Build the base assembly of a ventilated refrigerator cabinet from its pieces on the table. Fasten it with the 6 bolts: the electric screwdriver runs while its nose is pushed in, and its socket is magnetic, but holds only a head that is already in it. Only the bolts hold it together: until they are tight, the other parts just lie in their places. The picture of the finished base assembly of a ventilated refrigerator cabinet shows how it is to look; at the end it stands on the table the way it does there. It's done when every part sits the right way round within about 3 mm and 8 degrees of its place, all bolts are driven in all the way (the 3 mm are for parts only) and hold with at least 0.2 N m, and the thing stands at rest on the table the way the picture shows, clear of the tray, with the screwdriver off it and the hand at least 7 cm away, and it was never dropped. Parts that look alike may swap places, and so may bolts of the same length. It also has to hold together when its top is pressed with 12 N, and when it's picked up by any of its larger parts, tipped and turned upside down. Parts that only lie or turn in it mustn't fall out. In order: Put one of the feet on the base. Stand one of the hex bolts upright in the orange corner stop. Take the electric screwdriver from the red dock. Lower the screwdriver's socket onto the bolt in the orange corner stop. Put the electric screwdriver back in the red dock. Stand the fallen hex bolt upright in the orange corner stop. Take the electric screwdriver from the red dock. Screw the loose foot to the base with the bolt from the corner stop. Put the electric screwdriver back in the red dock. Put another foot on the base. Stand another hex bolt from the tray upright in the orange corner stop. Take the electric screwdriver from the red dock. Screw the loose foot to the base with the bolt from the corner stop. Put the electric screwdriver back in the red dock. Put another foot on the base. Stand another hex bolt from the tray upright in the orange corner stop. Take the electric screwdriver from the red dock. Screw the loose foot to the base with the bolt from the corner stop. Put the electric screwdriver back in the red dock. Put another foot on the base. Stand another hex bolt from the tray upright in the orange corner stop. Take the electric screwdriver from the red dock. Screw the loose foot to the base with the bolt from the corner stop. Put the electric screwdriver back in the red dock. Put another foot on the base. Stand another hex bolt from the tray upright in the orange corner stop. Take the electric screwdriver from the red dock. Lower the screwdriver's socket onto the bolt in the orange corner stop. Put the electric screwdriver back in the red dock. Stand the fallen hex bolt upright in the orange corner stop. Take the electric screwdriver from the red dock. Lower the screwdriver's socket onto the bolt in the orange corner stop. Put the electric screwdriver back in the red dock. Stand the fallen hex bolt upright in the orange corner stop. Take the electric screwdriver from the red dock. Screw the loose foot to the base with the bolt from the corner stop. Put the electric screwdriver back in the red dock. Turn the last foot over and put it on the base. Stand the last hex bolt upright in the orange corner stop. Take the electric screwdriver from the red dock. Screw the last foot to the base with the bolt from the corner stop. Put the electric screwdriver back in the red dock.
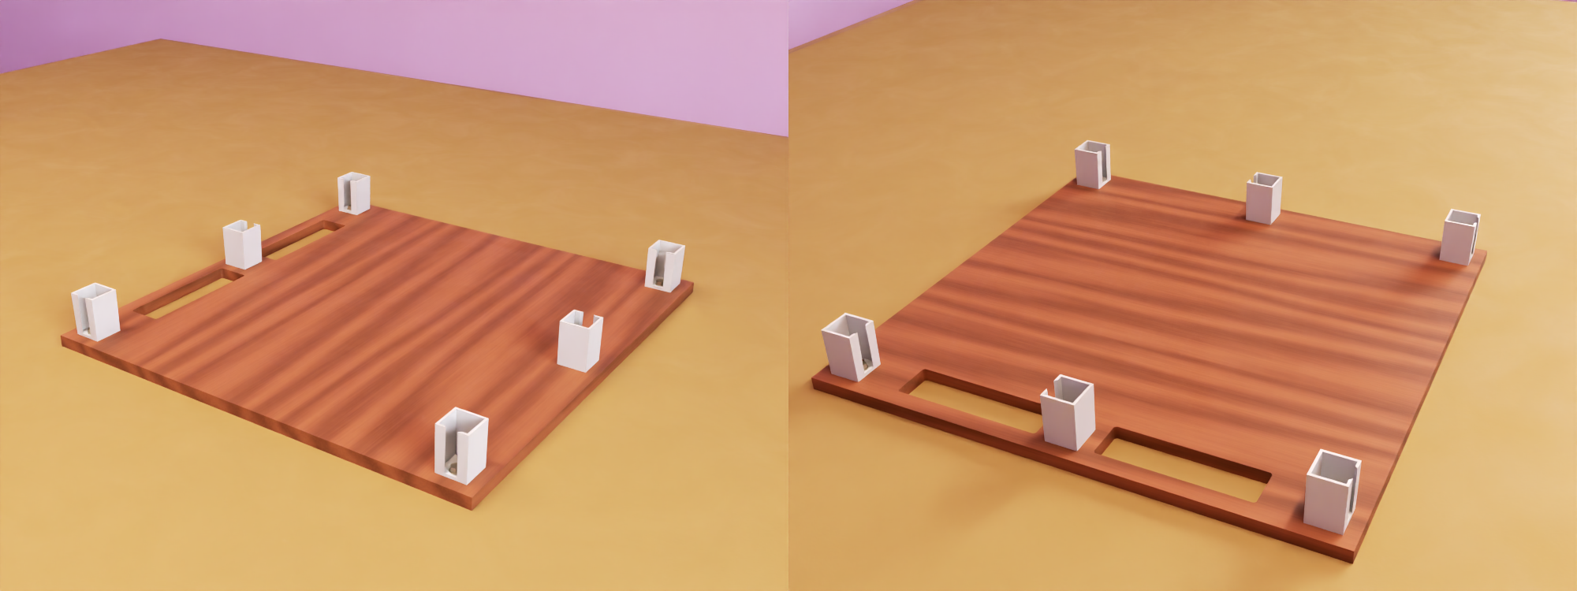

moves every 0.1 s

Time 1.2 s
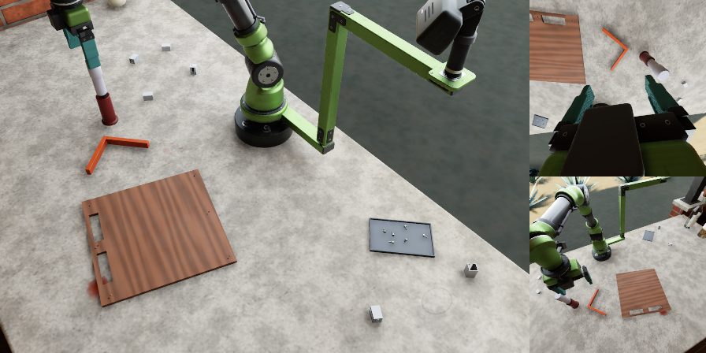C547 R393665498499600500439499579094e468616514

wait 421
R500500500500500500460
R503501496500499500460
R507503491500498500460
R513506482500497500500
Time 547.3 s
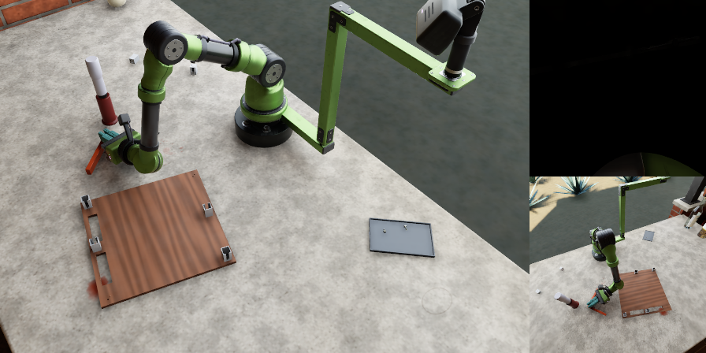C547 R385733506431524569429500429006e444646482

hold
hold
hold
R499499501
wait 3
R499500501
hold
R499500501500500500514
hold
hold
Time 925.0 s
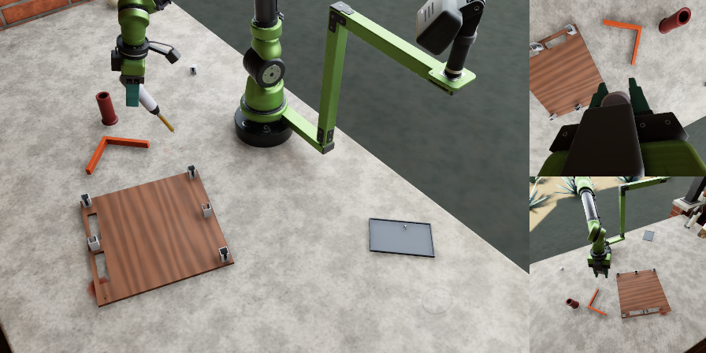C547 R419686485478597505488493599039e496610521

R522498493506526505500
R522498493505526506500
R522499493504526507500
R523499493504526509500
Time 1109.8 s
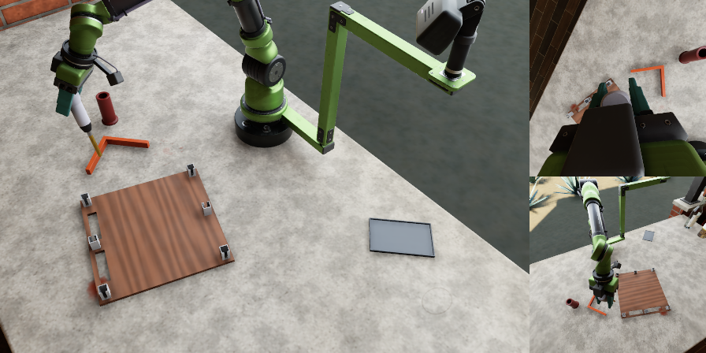C547 R385679473457590498514509599039e479614506

R494496553505511502500
R494496553505511502500
R494497553504511502500
R494497553504511502500
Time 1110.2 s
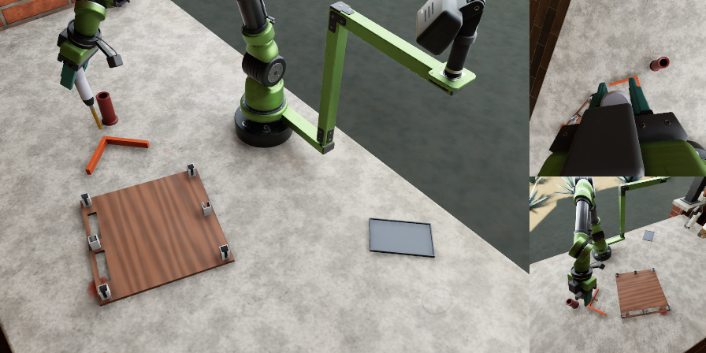C547 R382677496454588511530503595039e481612511

R494498553504511503500
R494498553504511504500
R495500552503511504500
R496501551503510504500
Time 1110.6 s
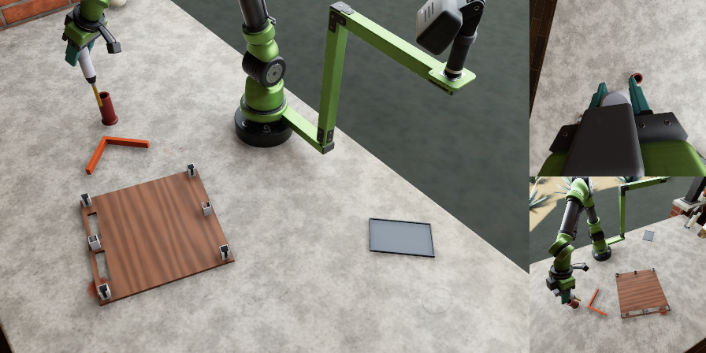C547 R380677519452585523545501589039e482612514

R496503545503509503500
R496504536503507503500
R497505524502505502500
R499504513
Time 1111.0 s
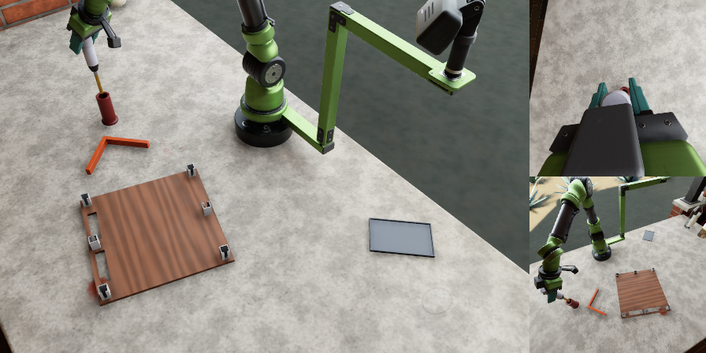C547 R378680533452582531553500585039e481612515

R500503505
hold
hold
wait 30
R499501500
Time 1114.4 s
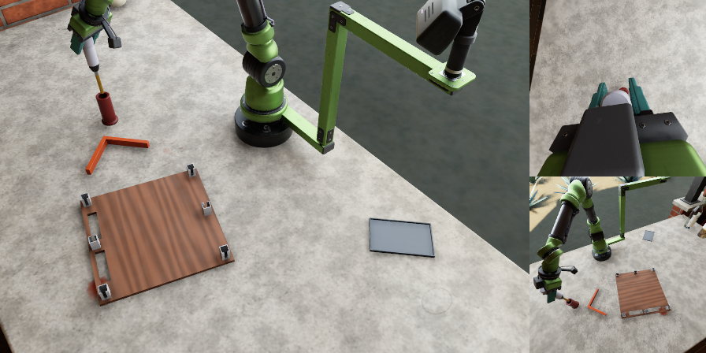C547 R378680534452582531553500585039e481612515

R499504500
R499510500
R500518500
R500525500
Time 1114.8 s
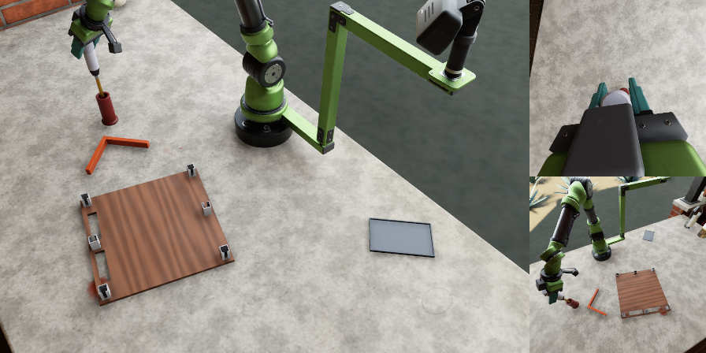C547 R378685534452582531553500585039e479612514

R500528500
R500528500
R501526500
R501520500
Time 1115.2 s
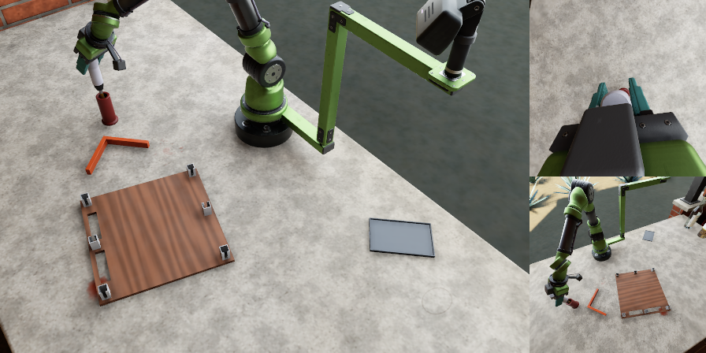C547 R378697534452582531553500585039e474614511

R501514500
R500511500
R500509500
R500506499
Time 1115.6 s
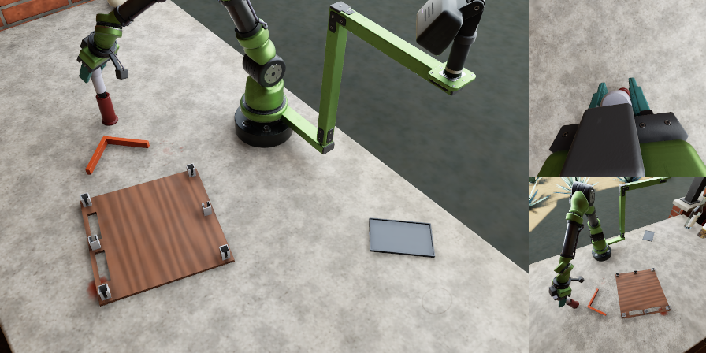C547 R378703534452582530553500585039e471615509

R501504500
R501502500
R500501500
hold
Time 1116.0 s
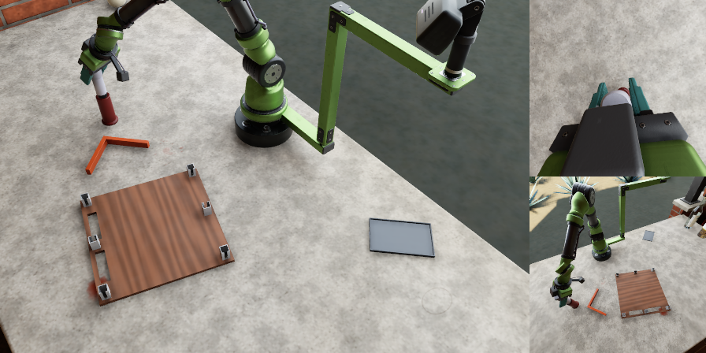C547 R378704534452582531553500585039e471616509

hold
hold
R500499499500500500523
R500500500
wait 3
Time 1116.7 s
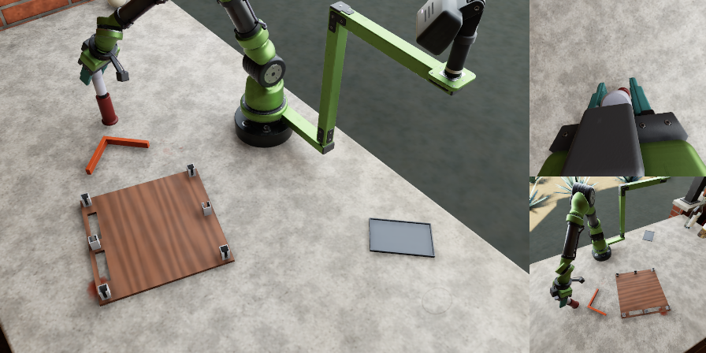C547 R378704534452582531553499585049e471616509

hold
hold
hold
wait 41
R503499498
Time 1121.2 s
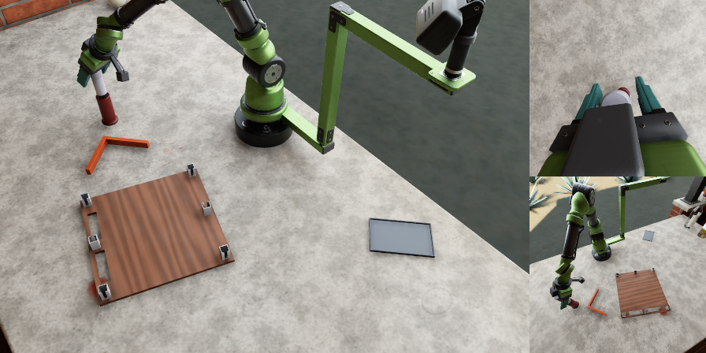C547 R378704533452582531553500585062e471616509

R506497495
R512494492
R518491488
R524489484
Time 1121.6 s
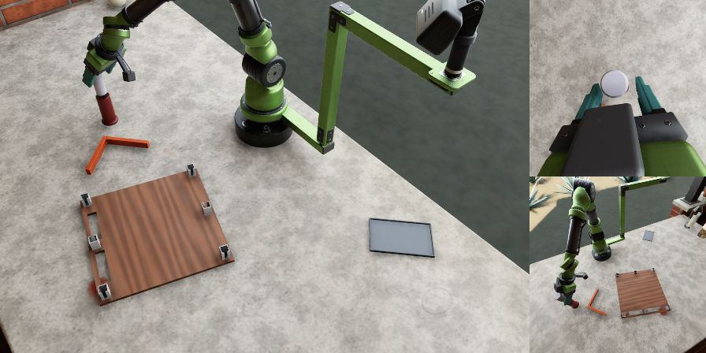C547 R384701529452582530553500585062e476614510

R528487482
R527488483
R524490484
R518492488
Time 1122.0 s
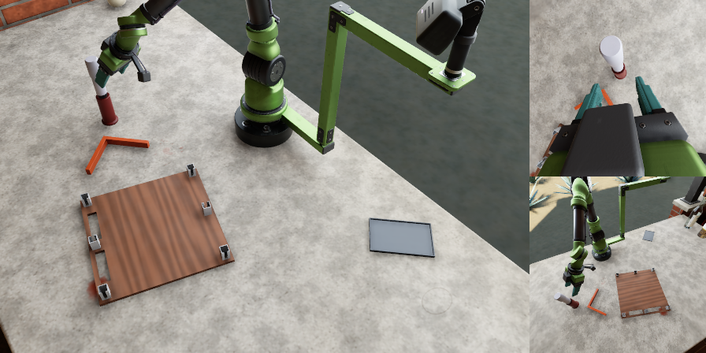C547 R395696522452582530553500585062e488611518

R512494493
R506497497
hold
hold
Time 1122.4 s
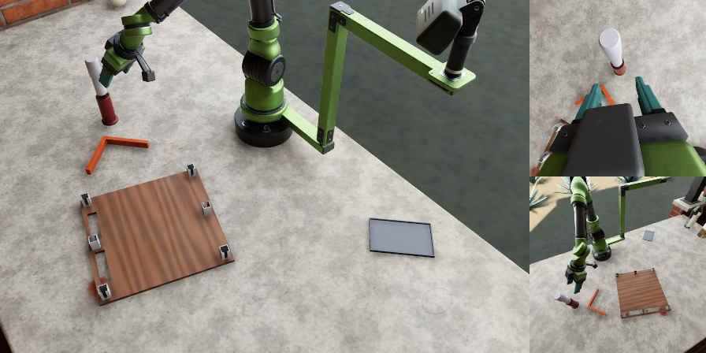C547 R398695521452582530553500585062e491610521

hold
hold
hold
hold
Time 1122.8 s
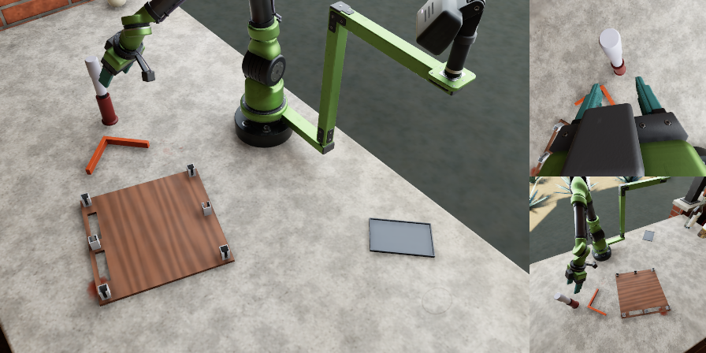C547 R398695521452582530553500585062e491610520

hold
hold
hold
hold
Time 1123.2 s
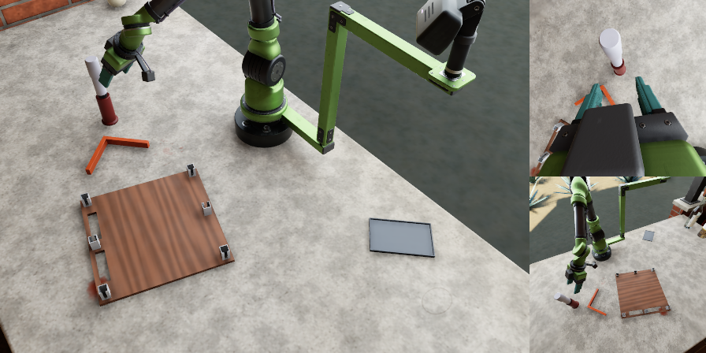C547 R398695521452582530553500585062e491610520

done
